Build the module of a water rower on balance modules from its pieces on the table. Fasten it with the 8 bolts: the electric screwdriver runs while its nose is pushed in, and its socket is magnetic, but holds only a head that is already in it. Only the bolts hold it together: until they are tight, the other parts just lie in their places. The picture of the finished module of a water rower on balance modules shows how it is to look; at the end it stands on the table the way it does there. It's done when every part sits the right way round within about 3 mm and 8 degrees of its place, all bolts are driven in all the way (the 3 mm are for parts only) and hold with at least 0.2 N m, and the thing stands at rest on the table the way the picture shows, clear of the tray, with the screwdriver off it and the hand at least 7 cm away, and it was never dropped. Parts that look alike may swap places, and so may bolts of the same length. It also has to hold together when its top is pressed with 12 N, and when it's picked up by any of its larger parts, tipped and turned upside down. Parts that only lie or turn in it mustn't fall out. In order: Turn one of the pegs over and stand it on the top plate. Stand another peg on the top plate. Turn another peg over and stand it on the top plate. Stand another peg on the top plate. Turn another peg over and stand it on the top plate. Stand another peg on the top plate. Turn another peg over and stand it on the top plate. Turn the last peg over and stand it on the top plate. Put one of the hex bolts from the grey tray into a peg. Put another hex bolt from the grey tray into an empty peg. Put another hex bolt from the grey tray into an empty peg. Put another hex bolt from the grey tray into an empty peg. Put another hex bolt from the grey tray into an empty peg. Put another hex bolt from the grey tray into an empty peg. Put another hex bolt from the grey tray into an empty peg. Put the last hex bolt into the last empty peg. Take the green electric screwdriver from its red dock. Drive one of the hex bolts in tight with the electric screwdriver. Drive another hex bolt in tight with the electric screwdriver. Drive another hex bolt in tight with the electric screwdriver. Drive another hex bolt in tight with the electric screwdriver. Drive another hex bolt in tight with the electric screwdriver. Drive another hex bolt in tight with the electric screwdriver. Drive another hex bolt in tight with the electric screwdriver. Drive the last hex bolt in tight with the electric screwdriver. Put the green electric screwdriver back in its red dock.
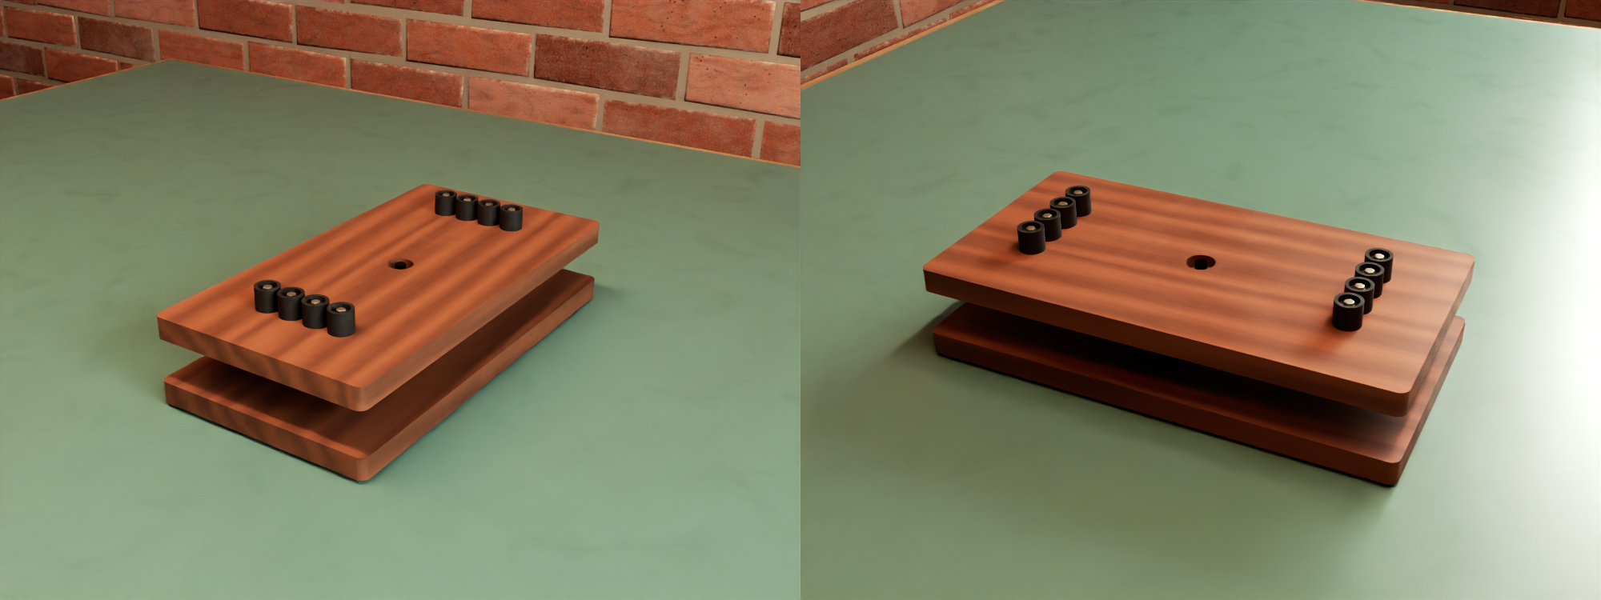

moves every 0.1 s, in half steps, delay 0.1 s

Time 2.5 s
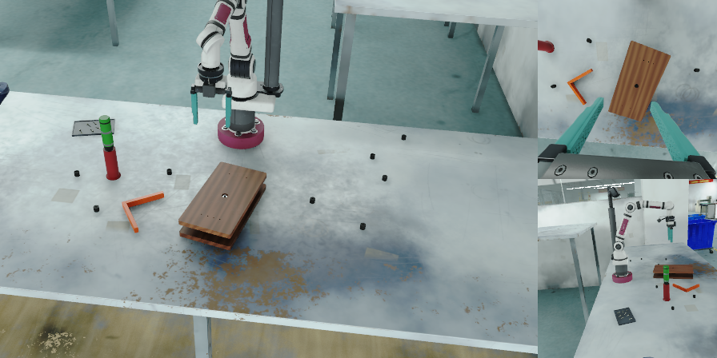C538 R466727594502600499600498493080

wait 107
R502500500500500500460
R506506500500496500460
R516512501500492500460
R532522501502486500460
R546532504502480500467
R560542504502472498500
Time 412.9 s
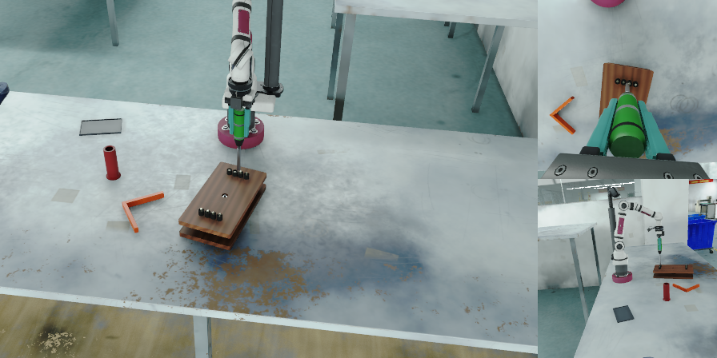C538 R486745611502600499597498476034

R506506500
R502504500
R500502500
R500502500
hold
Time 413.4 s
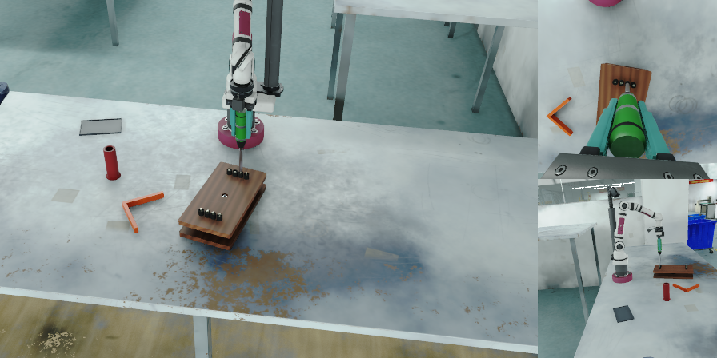C538 R487746611502600499597497476034

hold
R498502498
hold
R500502498
R502502498
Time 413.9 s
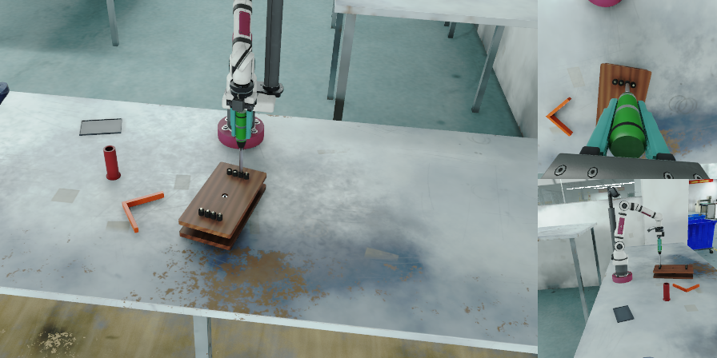C538 R487746611503600499597497476034

R502502500
R502502502
R500502504
hold
R498502502
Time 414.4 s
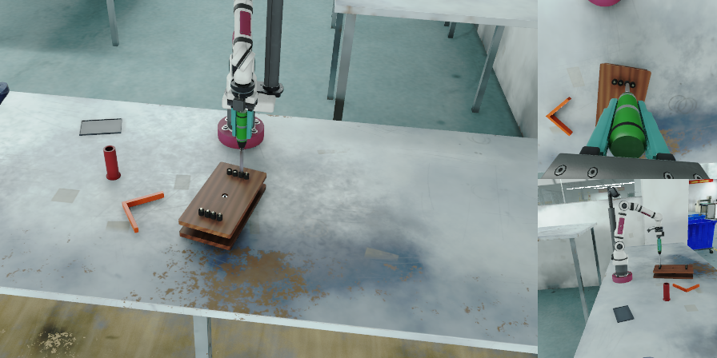C538 R488747611502600498597497476034

R496502502
R496502500
R496502498
R498502496
R500502498
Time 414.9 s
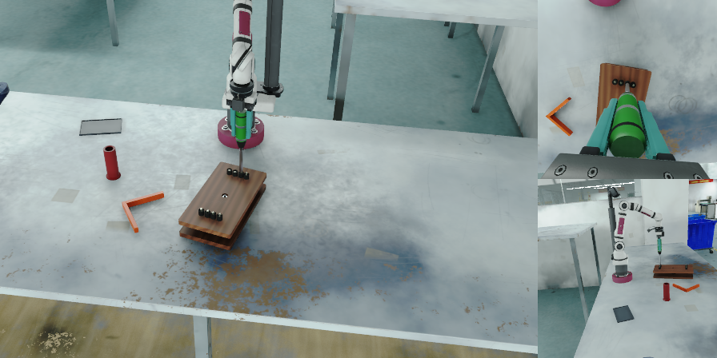C538 R487747611503600499597497476034

R502502500
hold
hold
hold
hold
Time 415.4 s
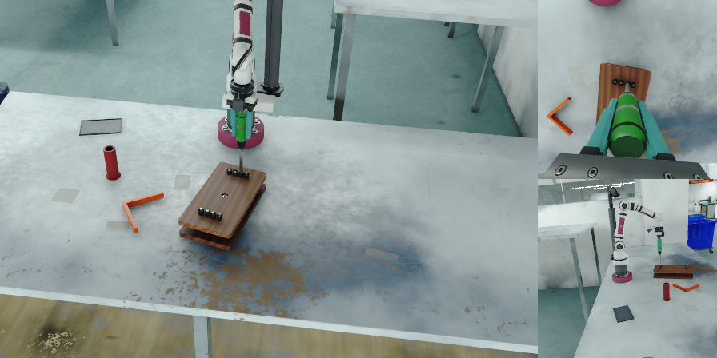C538 R487747611502600499597498476034

hold
hold
hold
hold
hold
hold
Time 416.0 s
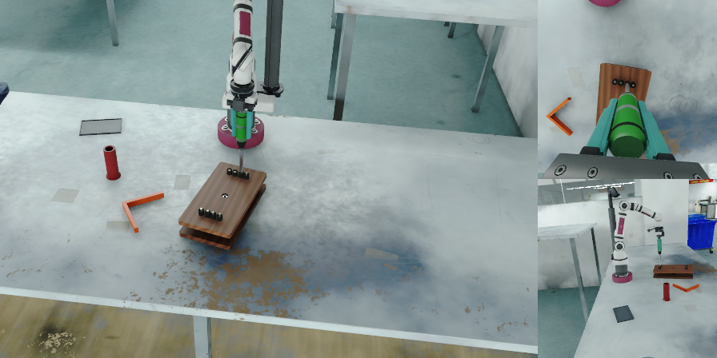C538 R487747611502600499597498476034

hold
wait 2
R500500500
R500496500
R502492498
R506490496
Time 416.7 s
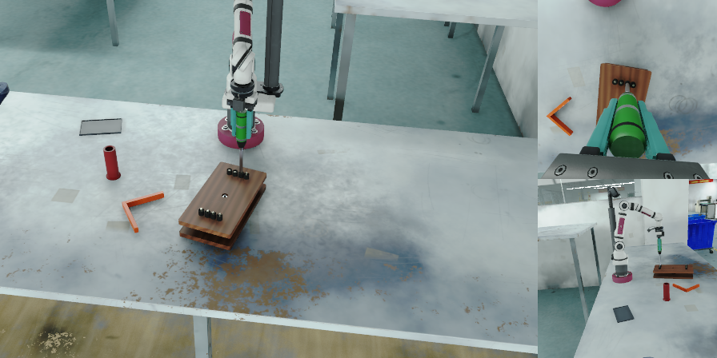C538 R487746611502600499597498476034

R510488494
R510490492
R510492492
R508496492
R506496494
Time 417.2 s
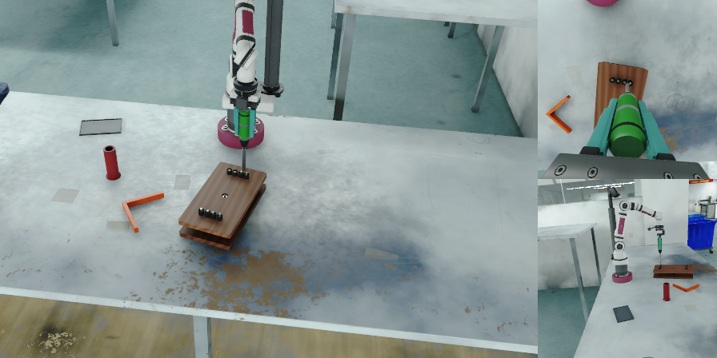C538 R490744609502600499597498476034

hold
hold
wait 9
R496500502
R494502506
R492502508
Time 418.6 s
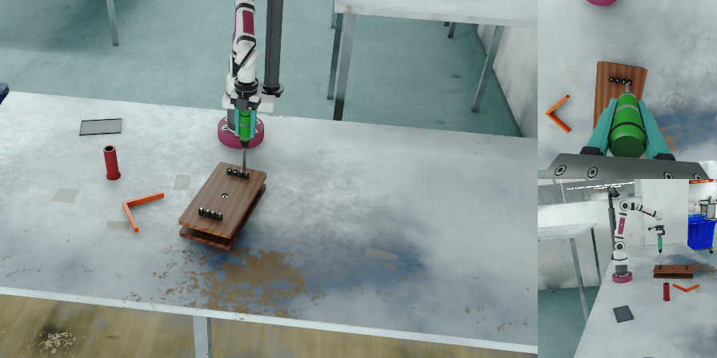C538 R490744609502600499597498476034

R490502508
R490504508
R492506506
R496506502
R500504500
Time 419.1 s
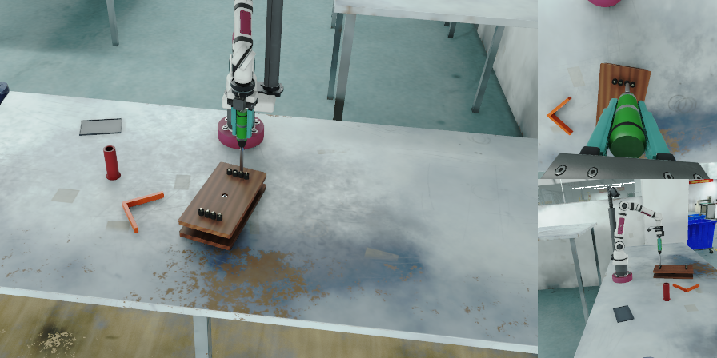C538 R488746611502600499597498476034

R500502500
R500502502
hold
hold
R500502502
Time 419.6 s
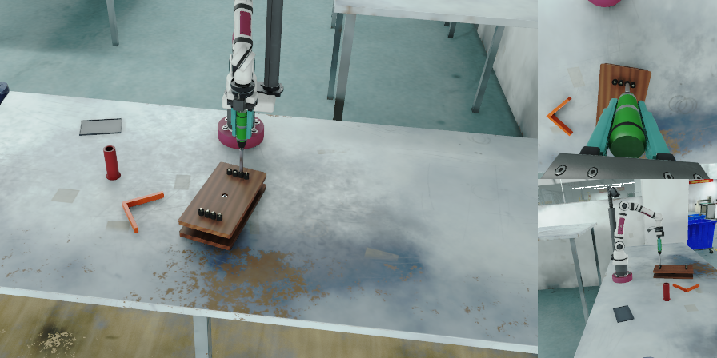C538 R488746611502600499597498476034

hold
R498502502
R496502502
R496502500
hold
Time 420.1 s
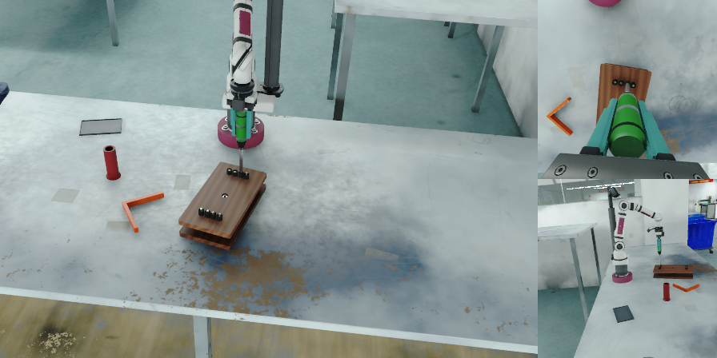C538 R487746611502600498597497476034

R498502498
R500502496
hold
R502502498
R502502500
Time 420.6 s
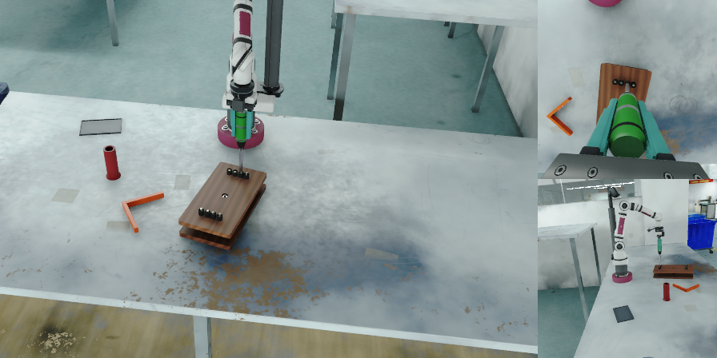C538 R487746611502600499597498476034

R502502502
hold
R500502502
hold
R498502500
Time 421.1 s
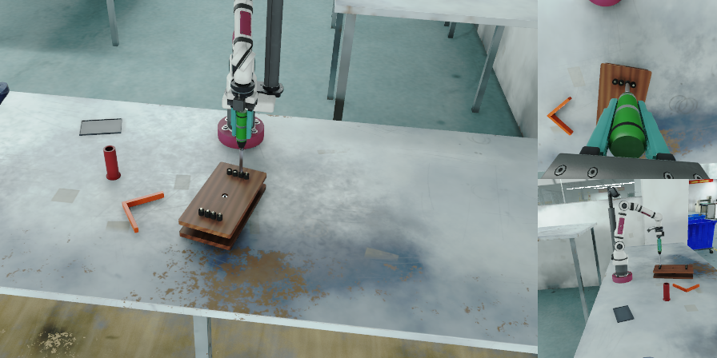C538 R487746611502600498597498476034

hold
hold
hold
hold
hold
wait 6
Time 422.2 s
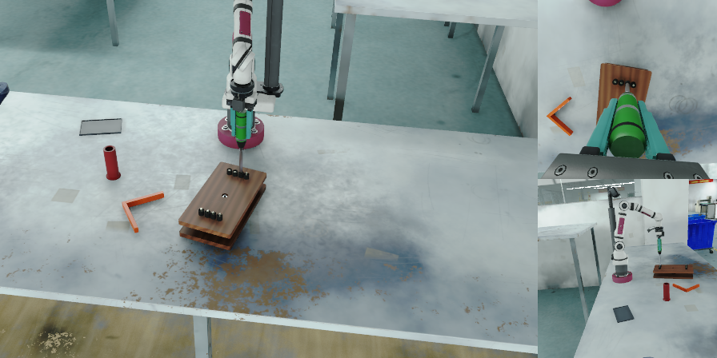C538 R487746611502600499597498476034

hold
R500500500
R502496500
R502494498
R506490496
R508488494
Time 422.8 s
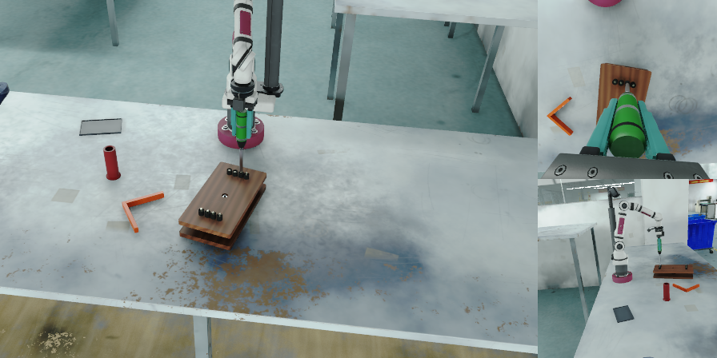C538 R487746611502600499597498476034

R510490492
R510492492
R508494492
R506496494
hold
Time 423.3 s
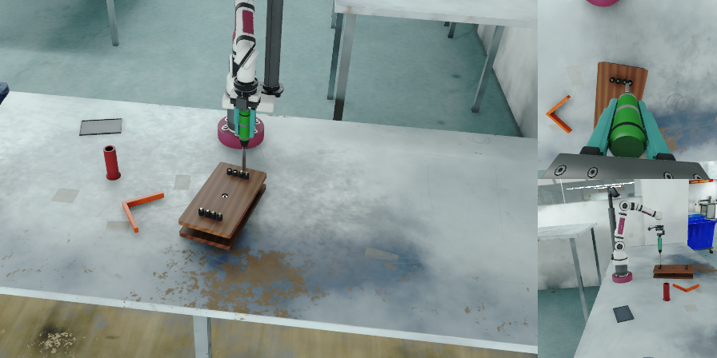C538 R490744609502600499597498476034

hold
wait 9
R498500502
R494500504
R492502506
R492504508
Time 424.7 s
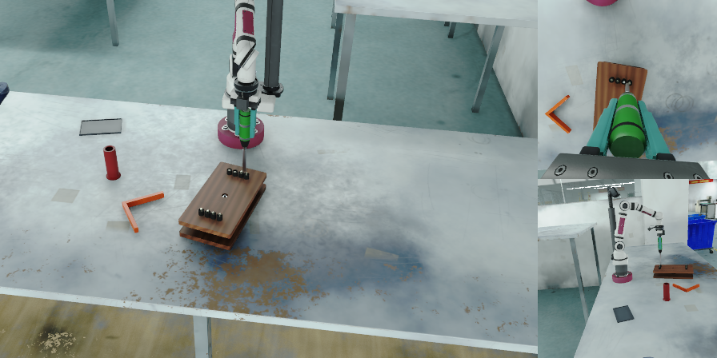C538 R490744609502600499597498476034

R492504508
R492504508
hold
R498500502
hold
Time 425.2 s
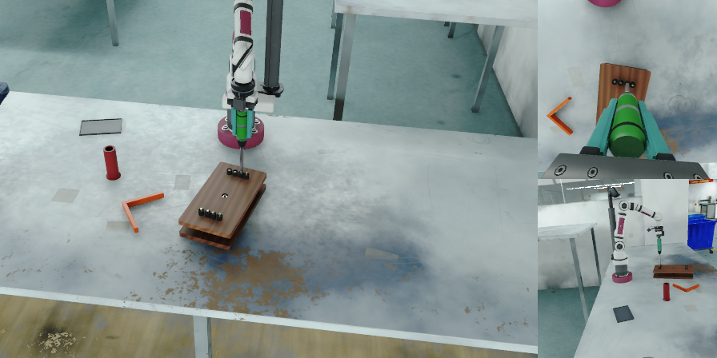C538 R488746611502600499597498476034

hold
hold
hold
hold
hold
hold
hold
hold
hold
hold
R502498500
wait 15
R498498500
hold
hold
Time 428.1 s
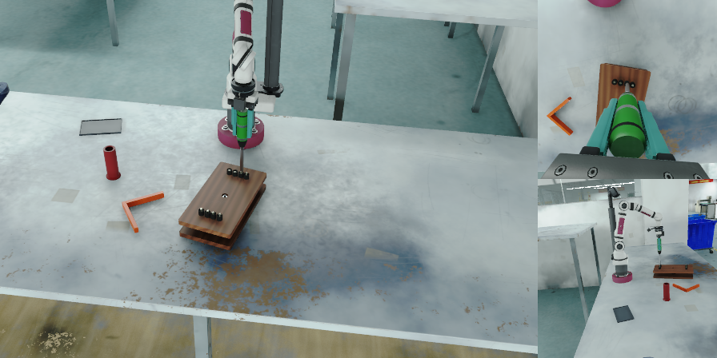C538 R488746611502600499597498476034

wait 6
R500500500
hold
R500502500
R502502500
R502502500
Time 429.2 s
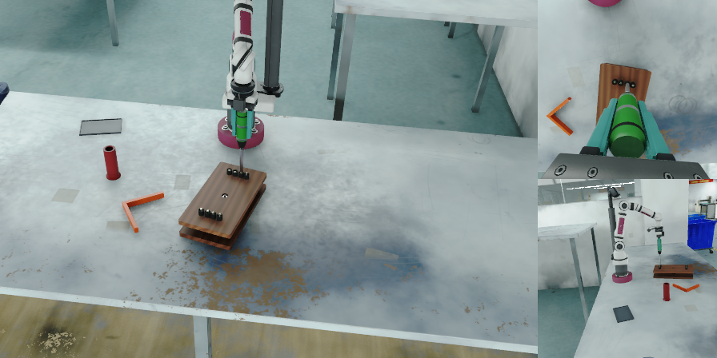C538 R488746611502600499597498476034

hold
R500502500
hold
R498502502
hold
R496502502
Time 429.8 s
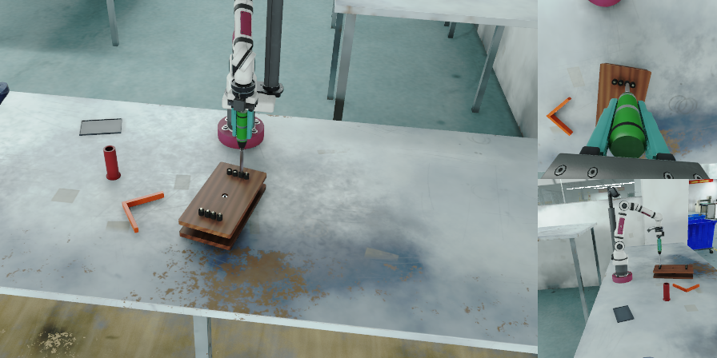C538 R488747611502600498597498476034

hold
R496502500
R496502498
R498502496
R502502496
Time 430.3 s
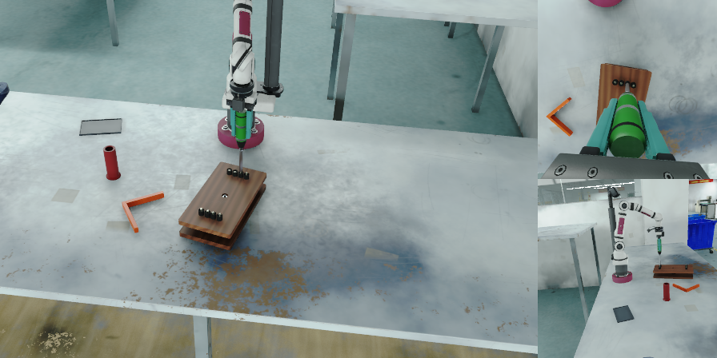C538 R487747611502600499597497476034

hold
R502502500
R502502502
R502502504
hold
